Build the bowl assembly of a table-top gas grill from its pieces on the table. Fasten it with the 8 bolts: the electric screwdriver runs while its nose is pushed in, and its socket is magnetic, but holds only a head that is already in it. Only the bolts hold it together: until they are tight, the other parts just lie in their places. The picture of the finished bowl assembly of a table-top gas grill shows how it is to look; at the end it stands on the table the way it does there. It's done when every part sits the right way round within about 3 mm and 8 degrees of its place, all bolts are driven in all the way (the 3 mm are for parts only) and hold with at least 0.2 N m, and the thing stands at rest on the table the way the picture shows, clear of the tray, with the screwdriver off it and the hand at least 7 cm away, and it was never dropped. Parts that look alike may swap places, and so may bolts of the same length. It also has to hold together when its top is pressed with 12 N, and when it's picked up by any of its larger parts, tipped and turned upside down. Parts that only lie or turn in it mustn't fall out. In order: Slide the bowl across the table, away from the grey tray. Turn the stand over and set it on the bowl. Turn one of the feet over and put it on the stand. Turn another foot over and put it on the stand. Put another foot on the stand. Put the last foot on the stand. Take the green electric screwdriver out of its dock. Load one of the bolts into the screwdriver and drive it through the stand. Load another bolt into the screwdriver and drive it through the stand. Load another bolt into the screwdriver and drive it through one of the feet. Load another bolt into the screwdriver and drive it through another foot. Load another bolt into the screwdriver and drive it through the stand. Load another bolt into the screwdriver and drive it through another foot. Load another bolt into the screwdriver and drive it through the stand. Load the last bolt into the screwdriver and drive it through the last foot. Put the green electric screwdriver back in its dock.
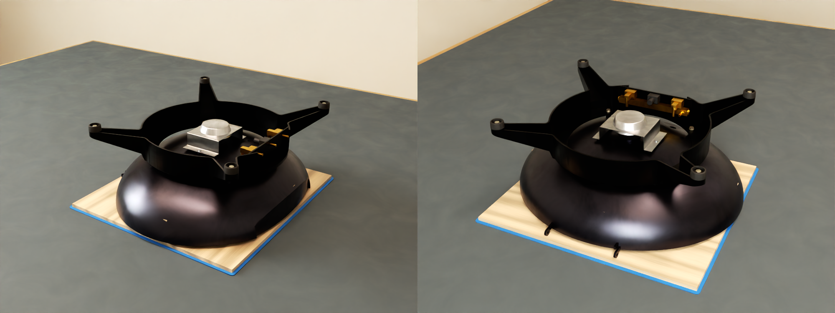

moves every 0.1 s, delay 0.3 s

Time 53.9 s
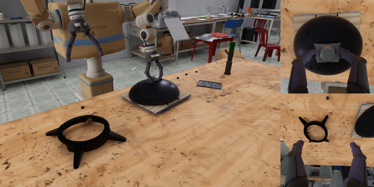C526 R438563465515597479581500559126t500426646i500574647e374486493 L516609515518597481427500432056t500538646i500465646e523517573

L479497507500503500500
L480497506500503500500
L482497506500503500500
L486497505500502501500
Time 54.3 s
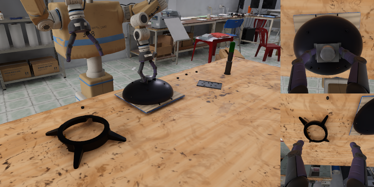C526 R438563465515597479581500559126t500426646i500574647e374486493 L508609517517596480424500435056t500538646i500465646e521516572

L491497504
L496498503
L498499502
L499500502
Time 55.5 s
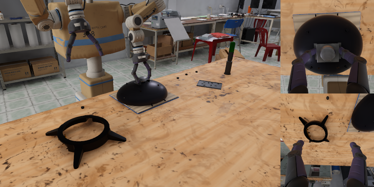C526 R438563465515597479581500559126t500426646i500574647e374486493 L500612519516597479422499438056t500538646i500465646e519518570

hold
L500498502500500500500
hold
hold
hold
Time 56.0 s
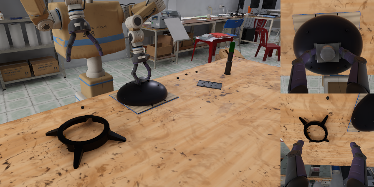C526 R438563465515597479581500559126t500426646i500574647e374486493 L500612519516597479421500438056t500538646i500465646e519518569

hold
L500500502t500477495i500534489
Lt500492499i500512498
Lt500501500i500499500
Lt500503500i500497500
Lt500504500i500495500
Lt500511500i500487500
Li500486500
Lt500504500i500493500
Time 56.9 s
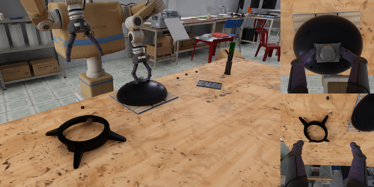C526 R438563465515597479581500559126t500426646i500574647e374486493 L500613519516597480421500438062t500541646i500463646e519518569

hold
Li500501500
hold
L500497501
L500494501
L500489501
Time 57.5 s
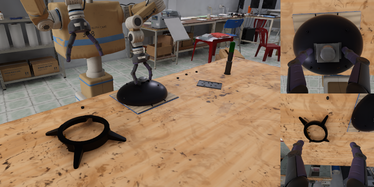C526 R438563465515597479581500559126t500426646i500574647e374486493 L500613519516597480421500438081t500549646i500451647e519518569

L500484501
L499477501
L499471501
L500469501e496479507
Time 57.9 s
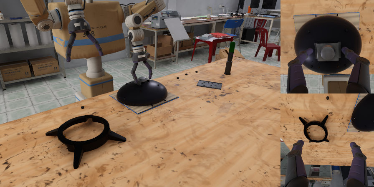C526 R438563465515597479581500559126t500426646i500574647e374486493 L500610519516597479421500438081t500549646i500451647e519517570

L500471501
L500477501
L500483501
hold
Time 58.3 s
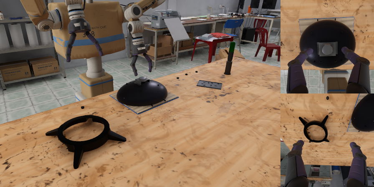C526 R438563465515597479581500559126t500426646i500574647e374486493 L500599519516596479421500438081t500549646i500451647e518510572

L500497501
hold
hold
hold
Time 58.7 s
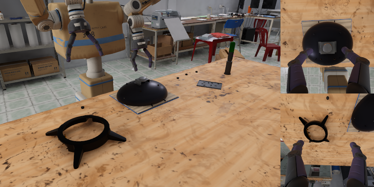C526 R438563465515597479581500559126t500426646i500574647e374486493 L500594519516597479421500438081t500549646i500451647e518505574

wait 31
R500498502 L500498502
R500492502e502504491 L501492503e504500500
R500483502e502504484 L501483503
R499475502e503501481 L500475501e505489499
R499473502e505495485 L500473501e504487498
R500472501e505488491 L500472502e504486498
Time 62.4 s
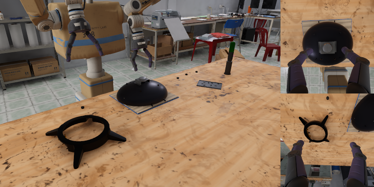C526 R438562465515597479581500559126t500426646i500574647e374487492 L500593519516597480421500438081t500549646i500451647e518505574

R500476501e505483496 L500476502
R500484502 L500484502e502493497
R500492502
L500498501
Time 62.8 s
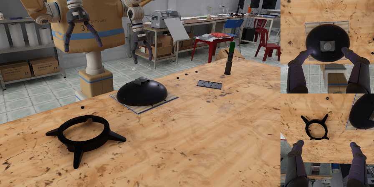C526 R438552465515597479581500559126t500426646i500574647e375484487 L500582519516597479421500438081t500549646i500451647e520499574

hold
hold
hold
hold
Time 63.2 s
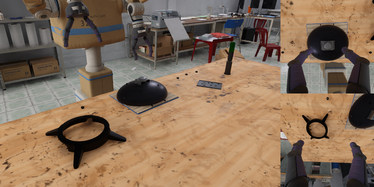C526 R438548465515597479581500559126t500426646i500574647e375481486 L500579519516597480421500438081t500549646i500451647e520497574

B500501500
B502509500
R500499502 B505519500
B506524500
B504517500
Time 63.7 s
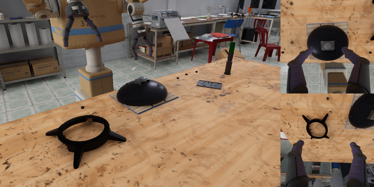C526 R438548465515597479581500559126t500426646i500574647e375480486 L500579519516597480421500438081t500549646i500451647e520497574

hold
hold
hold
hold
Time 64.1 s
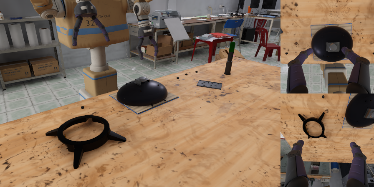C526 R447548468514597479581501559126t500426646i500574647e383480489 L509579523515597479421499438081t500549646i500451647e528497577

hold
hold
hold
hold
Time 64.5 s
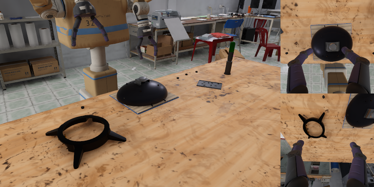C526 R445548468515597479581500559126t500426646i500574647e383480489 L507578522516597480421500438081t500549646i500452647e528497577

hold
hold
hold
hold
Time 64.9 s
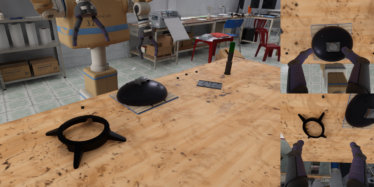C526 R446548468515597479581500559126t500426646i500574647e383480489 L508579522516597480421500438081t500549646i500451647e528497577

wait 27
R500499501500497501500 L495501501499498502500
R499499500499494502500e504496503 L489504500499496505500e500502499
R499500499498488504500e504491507 L479508499497491511500e500502500
R498502498497483506500t500502500i500498500e506488510 L471511498496487516500e502503501
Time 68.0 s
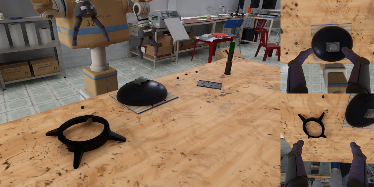C526 R445548468515597479581500559126t500426646i500574647e383480489 L508579522516597479422500438081t500549646i500451647e528497577

R498504498497477508500t500505502i500492503e508486512 L462513497496483520500
R497505497497474509500t500513504i500480505 L458513497496481523500
R497508496496472510500t500522505i500467505 L457511497497480524500
R497511496496472510500t500524503i500463502 L458508498498479525500t500501500
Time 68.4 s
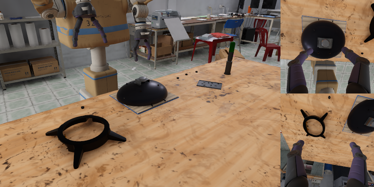C526 R445549467512597479567507573126t500427646i500572647e383477492 L498583521503597477433485428081t500549646i500452647e528498577

R497512496496472510500t500520500i500469498e512500503 L460504498499479524500t500497500i500506500
R497513497496472510500t500515498i500479496 L462501497500479524500t500492500i500513500
R497514497496472510500t500526492i500468482 L465497497502479524500t500482499i500526497
R497516497496472510500t500503496i500512497 L468495497503478525500t500478497i500531494
